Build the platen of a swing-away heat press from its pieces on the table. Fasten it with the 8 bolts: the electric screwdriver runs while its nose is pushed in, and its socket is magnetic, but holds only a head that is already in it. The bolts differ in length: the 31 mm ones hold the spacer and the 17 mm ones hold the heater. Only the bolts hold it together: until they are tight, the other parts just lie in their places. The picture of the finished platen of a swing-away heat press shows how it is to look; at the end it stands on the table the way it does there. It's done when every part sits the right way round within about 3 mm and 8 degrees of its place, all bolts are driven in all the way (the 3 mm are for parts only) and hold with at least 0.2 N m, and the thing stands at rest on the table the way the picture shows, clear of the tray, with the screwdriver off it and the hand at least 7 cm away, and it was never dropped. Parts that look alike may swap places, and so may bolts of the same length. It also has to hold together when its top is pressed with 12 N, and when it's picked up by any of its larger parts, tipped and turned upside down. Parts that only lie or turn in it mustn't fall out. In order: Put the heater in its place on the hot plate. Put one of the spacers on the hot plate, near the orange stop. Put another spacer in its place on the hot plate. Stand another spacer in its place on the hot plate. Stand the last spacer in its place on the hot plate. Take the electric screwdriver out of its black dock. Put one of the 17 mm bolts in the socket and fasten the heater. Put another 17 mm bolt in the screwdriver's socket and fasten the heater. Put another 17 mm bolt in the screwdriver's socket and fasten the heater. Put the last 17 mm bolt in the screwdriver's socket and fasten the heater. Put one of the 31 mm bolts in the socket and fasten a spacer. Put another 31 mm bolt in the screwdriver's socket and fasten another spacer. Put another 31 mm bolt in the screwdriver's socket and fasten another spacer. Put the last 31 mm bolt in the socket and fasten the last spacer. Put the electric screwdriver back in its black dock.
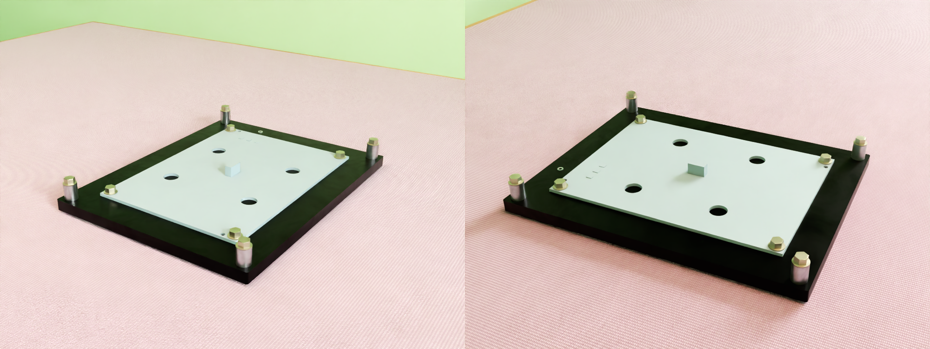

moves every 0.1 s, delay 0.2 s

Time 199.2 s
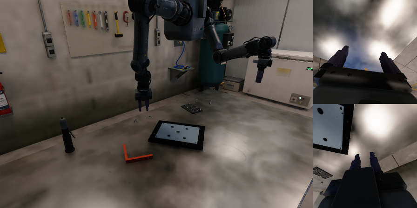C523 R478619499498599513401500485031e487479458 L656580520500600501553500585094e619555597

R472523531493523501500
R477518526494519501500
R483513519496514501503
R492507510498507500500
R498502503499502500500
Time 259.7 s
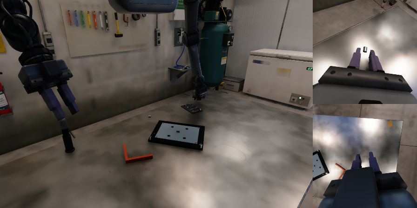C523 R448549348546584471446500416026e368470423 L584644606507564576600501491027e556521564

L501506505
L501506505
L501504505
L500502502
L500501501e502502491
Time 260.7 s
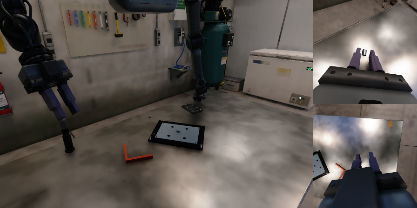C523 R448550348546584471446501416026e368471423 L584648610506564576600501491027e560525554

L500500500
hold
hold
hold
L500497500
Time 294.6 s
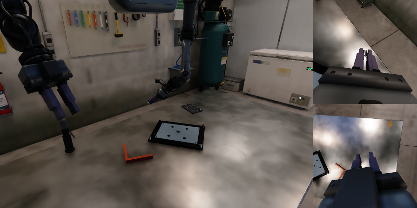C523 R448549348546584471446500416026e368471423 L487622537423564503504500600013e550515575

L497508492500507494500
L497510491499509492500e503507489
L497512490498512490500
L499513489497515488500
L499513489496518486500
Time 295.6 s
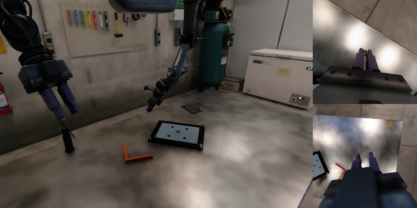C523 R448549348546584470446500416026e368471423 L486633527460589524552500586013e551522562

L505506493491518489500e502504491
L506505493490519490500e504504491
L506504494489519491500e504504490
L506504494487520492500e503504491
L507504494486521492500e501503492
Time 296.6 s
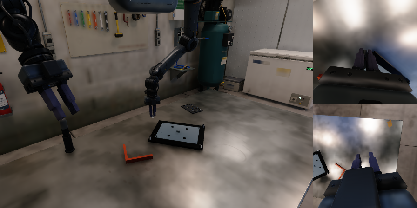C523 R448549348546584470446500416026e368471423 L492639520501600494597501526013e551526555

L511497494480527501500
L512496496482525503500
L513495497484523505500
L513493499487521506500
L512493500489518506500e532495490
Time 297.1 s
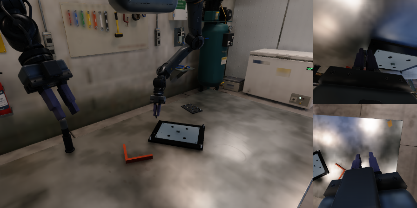C523 R448549348546584471446500416026e368471423 L499637516487589457595500470013e561524557

L511493500491515505500
L510494500494511504500
L507496501496508503500e515497492
L504497501497505502500
L502499500499502501500
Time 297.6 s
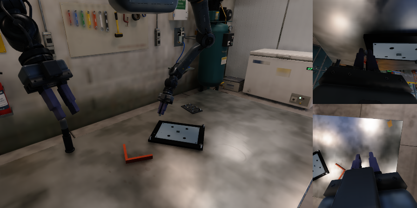C523 R448549348546584471446500416026e368471423 L505633517465579449583500444013e576521553

L500500500
hold
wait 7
L500501500
L500509500
L500518500
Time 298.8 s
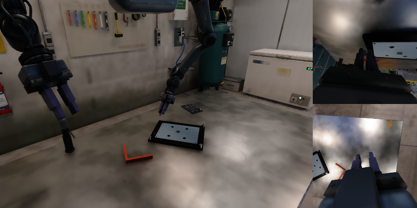C523 R448549348546584471446500416026e368471423 L506633517462577449581501441013e579520552

L499521499
L499520500
L499514501
L499507501
L500504500
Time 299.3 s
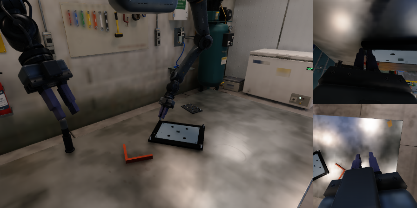C523 R448549348546584471446500416026e368471423 L506642517462577449581500441013e571524550

L500503500
L500503500
hold
hold
hold
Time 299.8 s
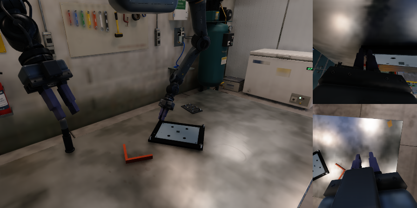C523 R448549348546584471446500416026e368471423 L506644517462577449581501441013e568525549

hold
hold
hold
hold
L500500500500500500515
L500500500500500500513
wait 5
L501493502
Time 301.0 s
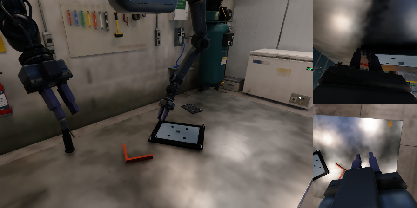C523 R448549348546584471446500416026e368471423 L506644517462577449581501441026e568525549

L503483505
L505471507e529487506
L505459506
L504458504
L503466503
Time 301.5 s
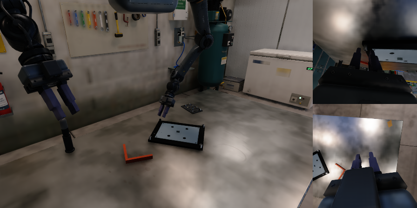C523 R448549348546584471446500416026e368471423 L507637519462577449581501441026e576522551

L501479501
L500492499
hold
hold
hold
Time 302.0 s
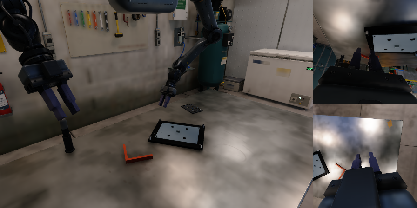C523 R448549348546584471446500416026e368471423 L508622520462577449581501441026e587515555

hold
L500500500
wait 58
R500500500500500500503
R496503508501496501500 L506496495501498499500
R489509520502490503508 L515491487502494499500
R482514531502484504500 L525485479502490499500e516490499
R477517539502479506513 L532481474503487498500
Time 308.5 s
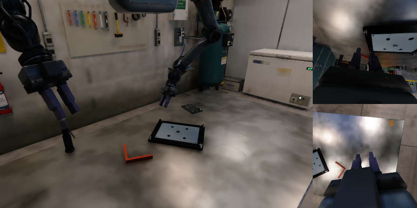C523 R446550351546585473450500414026e368471423 L510620518464578449582501443026e588514555

R473517543502477507500 L535480470503485498500
R472518546502477507506 L535479468503484498500
R472519547502477507500 L534479468504484498500
R472519546501477507504 L535481469504484499500e516487495
R471519545500477508500 L536482468504484499500
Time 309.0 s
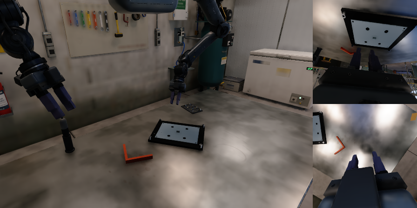C523 R432560374542591495488500401045e363456426 L528610503481582446594500467026e597507556

R471518544499477508505 L535483468504484499500
R471518543499477507500 L535484469504484499500
R472519543498477507503 L536484469504484500500
R473519542497477507500 L537484468504484500500
R472518541497477507500 L538484468504484500500e515489488
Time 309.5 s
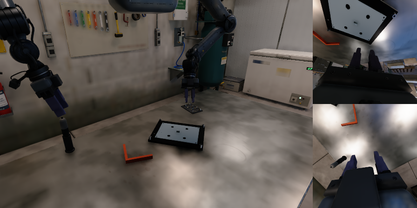C523 R416571399527596509533500406057e363445425 L548600485499587450600500498026e606500553

R472517540496477507500 L537485469504484500500
R473518540496477506504 L536486469504484501500
R472518541495477505500 L531489475504487501500
R472517541494477505500 L524492481503490501500
R472516540494477505500 L514495490502494501500
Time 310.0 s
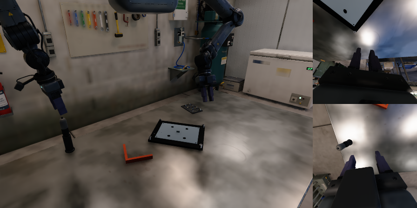C523 R402580419512599511568500427061e363443425 L567592470512590458597500526026e613494548

R472517538494478504500 L505498497
R475516533495481503500 L500500500500499500500
R482513526496485502504
R490508515497491501500
hold
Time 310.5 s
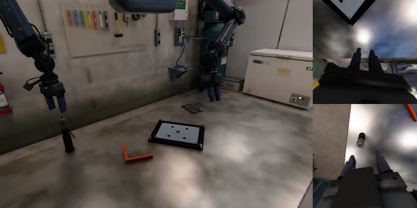C523 R385590442500600502593500463061e362447427 L574590464515591462593499536026e615492546

L500500499
R500500500500500500504
R500500500500500500497
hold
hold
R500500500500500500507
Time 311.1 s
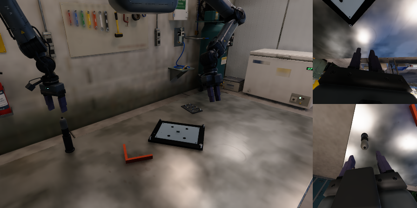C523 R383592444500600500595500468065e361450428 L574590464515591462593499536026e615493546

hold
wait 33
R502509502
R503520504
R504527505
R502530503
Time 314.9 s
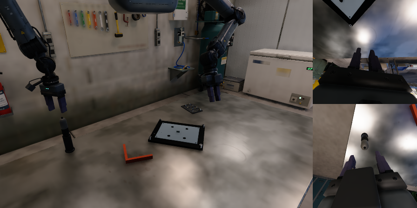C523 R383593444500600500595500468062e360451429 L574590464515591462593499536026e615493546

R501532502
R501533501
R500530501
R500527501
R500522500
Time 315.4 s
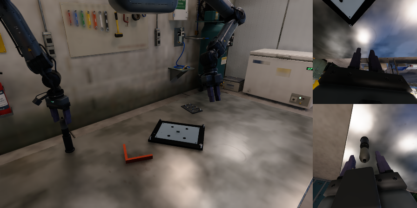C523 R385610446500600500595500468062e359468438 L574590464515591462593499536026e615493546

R500515500
R500508500
hold
hold
R500499500500500500460
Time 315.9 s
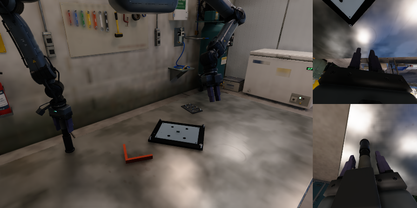C523 R385621446500600500595500468062e361478443 L574590464515591462593499536026e615493546

R500500500500500500460
R500500500500500500460
R500500500500500500460
R500500500500500500460
R501500500500500500490
R501500500500500500490
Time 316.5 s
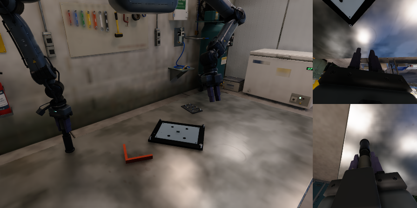C523 R384621446500600500595500468032e361478443 L574590464515591462593499536026e615493546

R501493499500500500490
R501484499
R499477499
R498474500
R498466500
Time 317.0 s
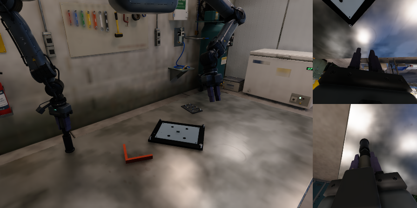C523 R385618446500600500595500468032e360475442 L574590464515591462593499536026e615493546

R499458499
R499455499
R501456499
R501464500
R500474500
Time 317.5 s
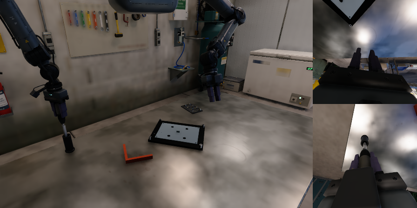C523 R384597446499600500595501468032e360456432 L574590464515591462593499536026e615493546

R500485501
hold
hold
hold
hold
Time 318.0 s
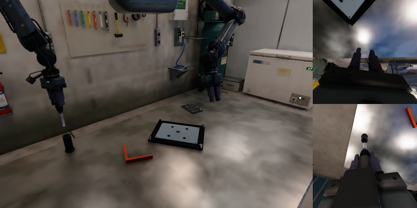C523 R385585446500600500595500468032e363444426 L574590464515591462593499536026e615493546

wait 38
R500497500 L500499500
R500491500e500492500 L500493500e501491499
R499484500e499485501 L500484500e500482499
R499479500e499480501 L500479500e500477499
R500479500e500480500 L500480500e500479500
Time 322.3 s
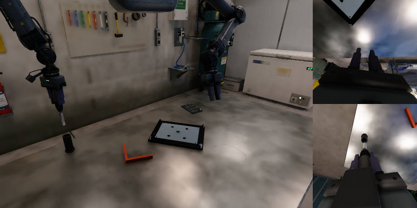C523 R385582446500600500595500468032e363443425 L574587464515591462593499536026e615491546

R500483500 L500484499
R500491500 L500492500e500492500
hold
hold
hold
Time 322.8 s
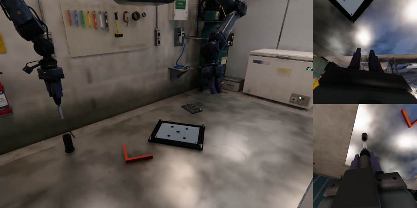C523 R385575446500600500595500468032e363434425 L574579464515591462593499536026e615482545

hold
hold
B499505504
B498517514
R502500501 B496532527
B494545537
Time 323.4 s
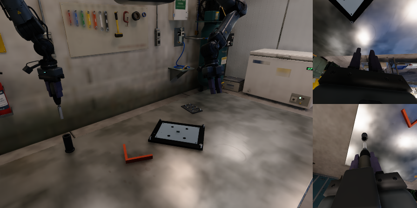C523 R385574446499600500595500469032e363434426 L575579465515591462593500536026e615482546

B492553543
B491556545
B492553544
B493546539
B495536530
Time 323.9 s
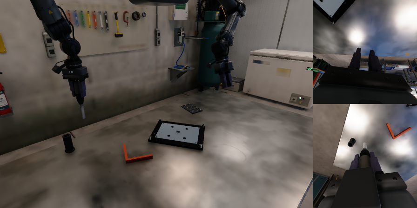C523 R415575447500600500598500483032e396434424 L600579493521591465587499549026e628482579

B497523519
hold
hold
hold
hold
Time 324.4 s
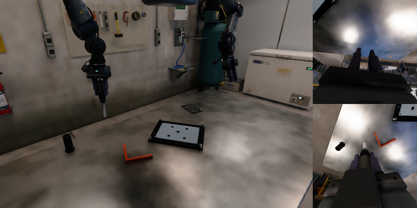C523 R436575451500600500600500492032e418434425 L615579515524591467582499557026e634481603

hold
hold
hold
hold
hold
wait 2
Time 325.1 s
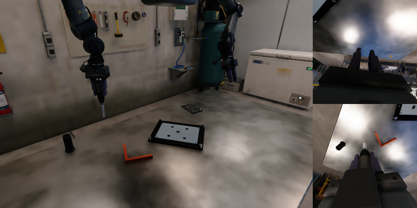C523 R434575450500600500600500492032e418434425 L614579513524591467582499557026e634482602

L498503501501501500500
L494509505502504500500
L489516510504509499500
L483524516506513499500
L477532522508517499500
L471538528509521499500e488514500
L466541533510525500500
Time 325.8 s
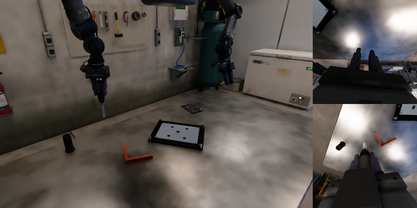C523 R435575450500600500600500492032e418434425 L610586518521593469589496546026e633484601

L461542539510528500500e484517501
L458541542510531500500
L453540547509533500500e481517500
L454536547508535501500e479516501
L453532549507535501500
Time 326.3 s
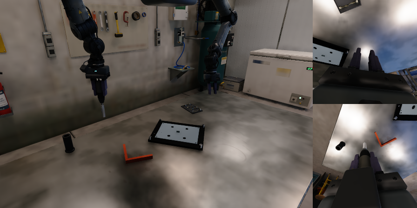C523 R435575450500600500600500492032e418434425 L592607535510597479600491503026e625493601

L456528547505534501500e480515501
L458523544504532502500
L462518541503529502500e482510501
L469514534502526502500
L474510529501522502500e487507502
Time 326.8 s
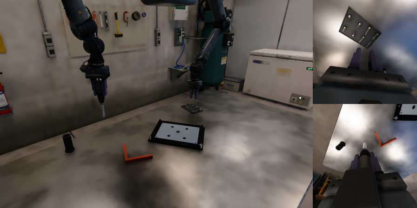C523 R434575450500600500600500492032e418434425 L564626564496599491576497435026e614501601

L481507521500517502500
L486504516501511501500
L494501506500505500500
L498500501
hold
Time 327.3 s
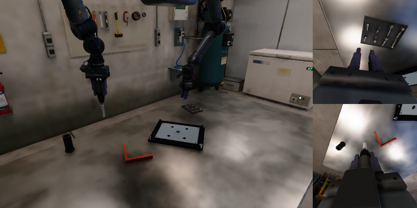C523 R434575450500600500600500492032e418434425 L550631578490599495547501412026e607505601

hold
hold
hold
R501500502500501500500
R502503505501504501500
R504506508501508502500
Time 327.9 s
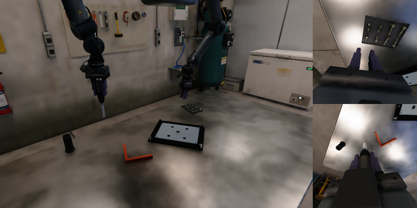C523 R434575450500600500600500492032e418434425 L550631578490599495546500411026e607505601

R507509511501512503500
R510511517502515503500
R512513520503518503500
R515515522503520503500
R518516525504522504500
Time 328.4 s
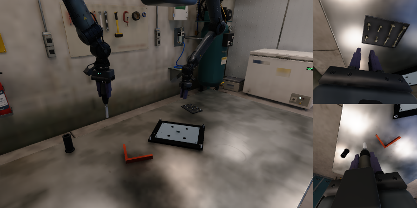C523 R437579456496600503597505474032e415440428 L550631578490599495546500411026e607505601

R520516528505524504500
R523516529506526503500e499533513
R527516533507528503500
R532516535507530502500e504537514
R537516539508532502500
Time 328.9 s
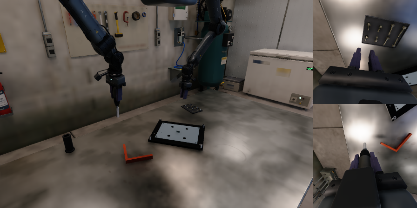C523 R449589472493599516572516432032e412457436 L550631578490599495546500411026e607505601

R544515542509535501500e509538518
R552514547510538499500
R560512550511541497500e511537525
R565508552511542496500e512536528
R565502546509538494500e511532531
